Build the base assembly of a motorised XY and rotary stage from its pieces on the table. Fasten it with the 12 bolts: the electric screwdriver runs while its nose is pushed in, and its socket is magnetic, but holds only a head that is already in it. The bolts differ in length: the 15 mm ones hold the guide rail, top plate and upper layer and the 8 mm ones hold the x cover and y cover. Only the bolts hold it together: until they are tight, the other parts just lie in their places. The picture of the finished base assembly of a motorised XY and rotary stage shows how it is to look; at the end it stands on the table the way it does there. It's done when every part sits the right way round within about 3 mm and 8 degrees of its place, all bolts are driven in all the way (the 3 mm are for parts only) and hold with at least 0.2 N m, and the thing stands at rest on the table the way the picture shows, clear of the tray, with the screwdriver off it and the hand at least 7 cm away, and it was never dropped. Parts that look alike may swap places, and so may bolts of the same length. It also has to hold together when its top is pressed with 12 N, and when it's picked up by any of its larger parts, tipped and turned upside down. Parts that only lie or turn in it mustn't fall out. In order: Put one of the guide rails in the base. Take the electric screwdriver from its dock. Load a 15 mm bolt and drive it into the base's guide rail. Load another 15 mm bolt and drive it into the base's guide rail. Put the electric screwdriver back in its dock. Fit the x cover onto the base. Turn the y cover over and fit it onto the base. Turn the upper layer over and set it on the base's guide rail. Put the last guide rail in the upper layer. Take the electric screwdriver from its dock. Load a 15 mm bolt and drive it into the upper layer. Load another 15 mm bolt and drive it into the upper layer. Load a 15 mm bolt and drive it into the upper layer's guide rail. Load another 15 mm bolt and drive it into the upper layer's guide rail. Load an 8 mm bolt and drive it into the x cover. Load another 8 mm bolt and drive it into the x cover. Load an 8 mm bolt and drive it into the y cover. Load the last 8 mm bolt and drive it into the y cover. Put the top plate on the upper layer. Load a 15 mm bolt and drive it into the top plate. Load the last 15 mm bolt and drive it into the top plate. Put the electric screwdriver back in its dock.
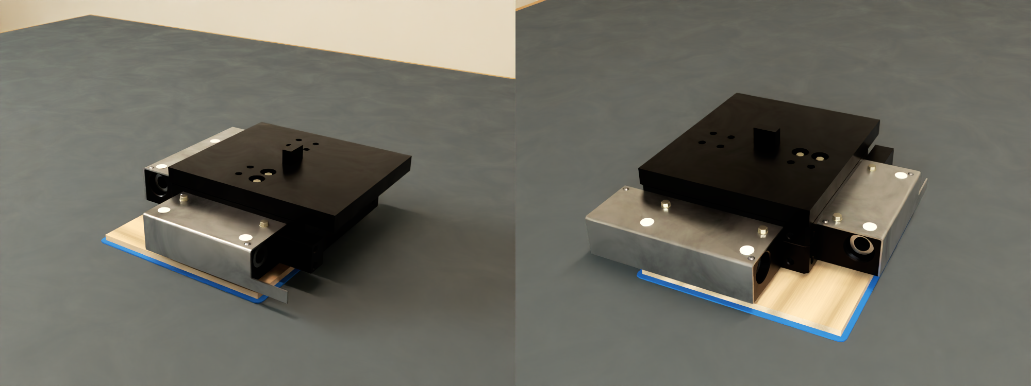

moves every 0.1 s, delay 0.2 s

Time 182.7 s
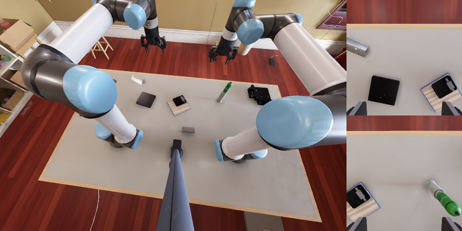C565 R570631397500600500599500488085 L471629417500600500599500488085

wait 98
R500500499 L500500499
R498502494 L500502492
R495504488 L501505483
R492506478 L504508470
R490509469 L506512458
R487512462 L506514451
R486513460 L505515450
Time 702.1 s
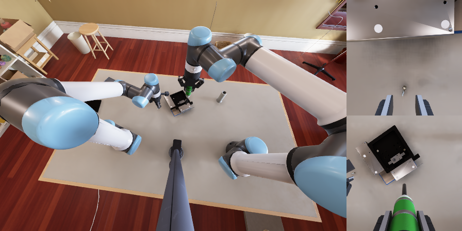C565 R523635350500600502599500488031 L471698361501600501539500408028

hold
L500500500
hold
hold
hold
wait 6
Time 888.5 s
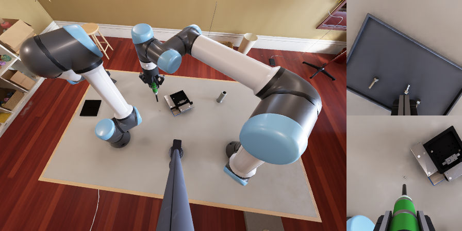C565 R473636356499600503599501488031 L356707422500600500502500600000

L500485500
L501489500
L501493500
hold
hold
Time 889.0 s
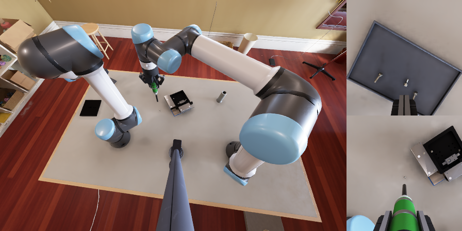C565 R473636356499600503599501488031 L356701422500600500502500600000

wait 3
L499499500500500500540
L498497500500503499540
L496495500500507499540
L492492501500514500535
L488488502500521500500
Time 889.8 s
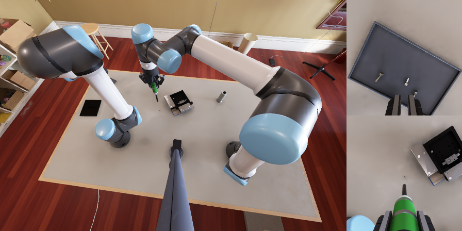C565 R473636356499600503599501488031 L356700422500600500504500600025

L486486503500524500500
L486485503500524500500
L490488502500518500500
L493492501500512500500
L497497500500507500500
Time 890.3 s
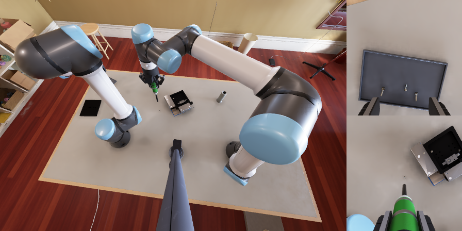C565 R473636356499600503599501488031 L350694424500600500540500592060

L499499500
hold
hold
hold
hold
hold
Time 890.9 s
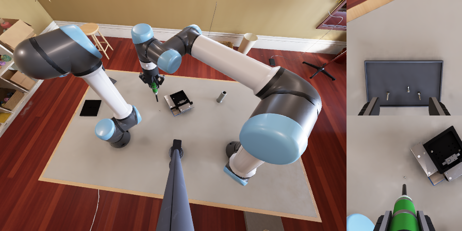C565 R473636356499600503599501488031 L348692424500600500550499586060

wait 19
L501502500500499500460
L501507500500498500460
L502514501500496500460
L504520501500495500478
L505521501500494500500
L504516500500495500500
L502509500500497501500
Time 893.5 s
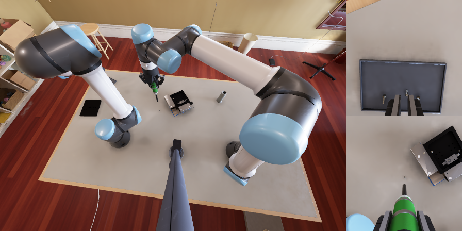C565 R473636356499600503599501488031 L349697424500600500546500589009

L501504500
hold
hold
hold
hold
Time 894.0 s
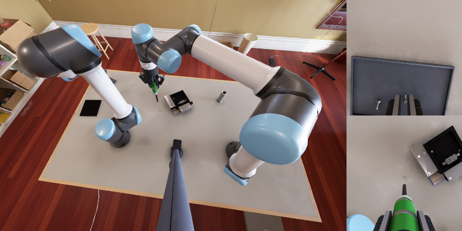C565 R473636356499600503599501488031 L350702424500600500541500591008

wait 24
L500503501
L500506501501499499500
L500510500
L500511500
L500510500500499500500
L500508501
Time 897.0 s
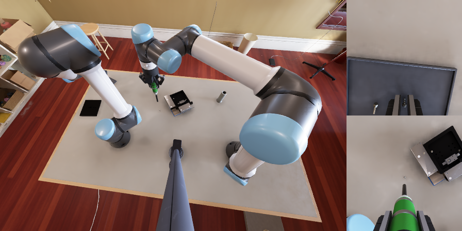C565 R473636356499600503599501488031 L350705424501600501540499591008

L500506500
L499504500
hold
hold
hold
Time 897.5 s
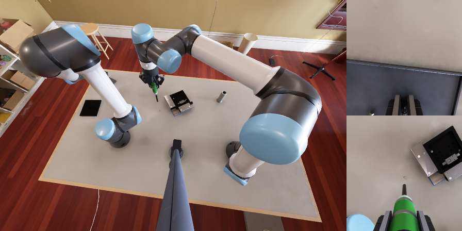C565 R473636356499600503599501488031 L350709425501600501540499592008

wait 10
L500501500500500500503
L500501500500500500503
L500501500500500500503
L500501500500500500503
L500501500500500500503
L500501500500500500496
hold
hold
L500501500500500500497
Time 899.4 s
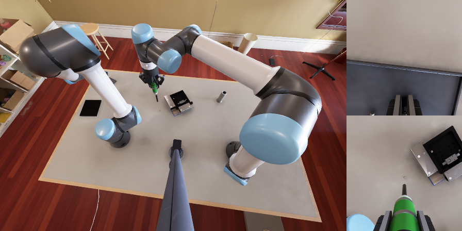C565 R473636356499600503599501488031 L350709425500600501540499592003

hold
hold
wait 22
R500501500 L500499500
R500503499 L500496500
R500506499 L500489501
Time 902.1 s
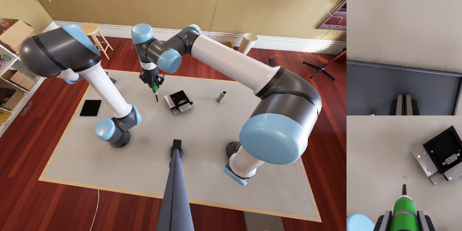C565 R473636356499600503599501488031 L350709425500600501540499592002

R500509500499500499500 L500480501
R500511500 L504475498500501499500
R500510500500500500500 L511476493499502497500
R500507500 L523482487497504493500
R500504500 L535490481495506489500
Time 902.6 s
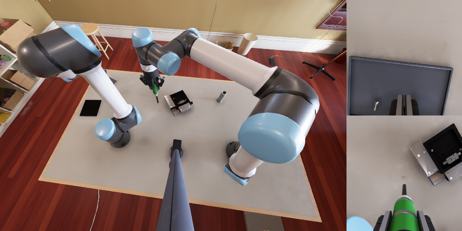C565 R473640356501600502599500488031 L351701424501600501540499592002

R500502500 L543495477494507487500
L547496476493507485500
L549497475493506485500
L549499473493506485500
L547500474492506485500
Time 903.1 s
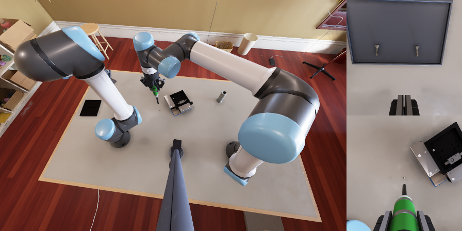C565 R473643356500600503599500488031 L369695414519598492549497587002

L548500474492505485500
L548500474492505485500
L547500475492504486500
L547499474492504486500
L547498473492504486500
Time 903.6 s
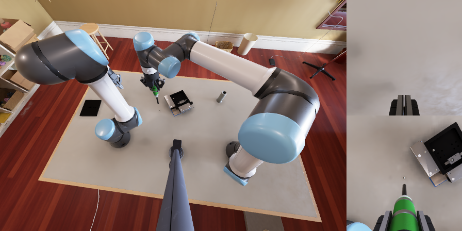C565 R473643356500600503599500488031 L396695400542588477557495582002

L547498473491503487500
L547497475491502487500
L547497475491502487500
L546497475490502488500
L546497474490501488500
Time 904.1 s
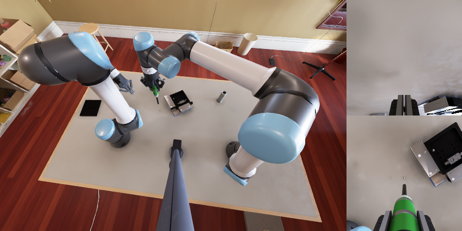C565 R473643356500600503599500488031 L421694386559571461560493579002

L546499473490500489500
L545500474490500490500
L546499475490500490500
L545498475490499490500
L544498475490499491500
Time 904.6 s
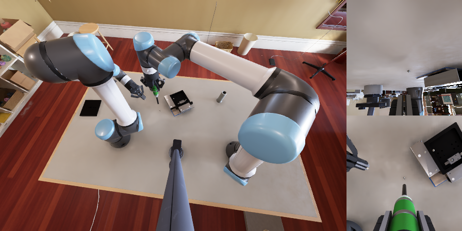C565 R473643356500600503599500488031 L446693372570550449561495579002

L538497478492499493500
L531496483494499495500
L520496489496499497500
L510497494
L504498497
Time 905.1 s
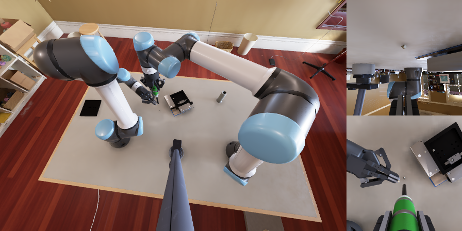C565 R473643356500600503599500488031 L468691360576531443560499580002

hold
hold
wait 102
R500500501
R500502501
R500504501
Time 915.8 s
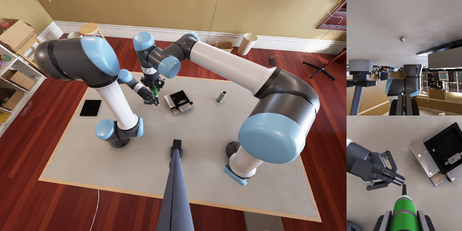C565 R473643356500600503599500488031 L471690358577530443560499580002

R500504501
hold
R500500500
hold
hold
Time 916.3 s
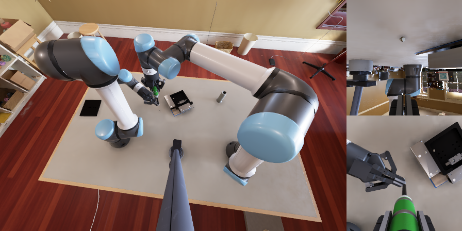C565 R473645357500600503599500488031 L471690358577530443560499580002

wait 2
R500500500
R501502500
R500503500
R500504500
R500504500
R500505501
R500506501
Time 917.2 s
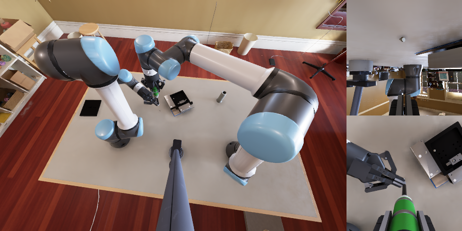C565 R473646357500600503599500488031 L471691358577530443560499580002

R500506500
R500505500
hold
hold
R500501500
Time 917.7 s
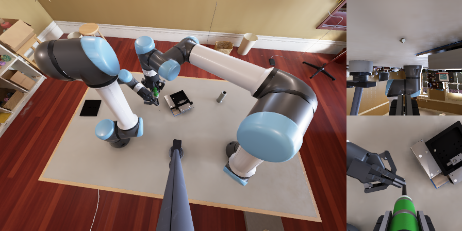C565 R473647357500600502599500488031 L471691358577530443560499580002

hold
R500501500
hold
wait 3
L500499500500500499506
R501501500
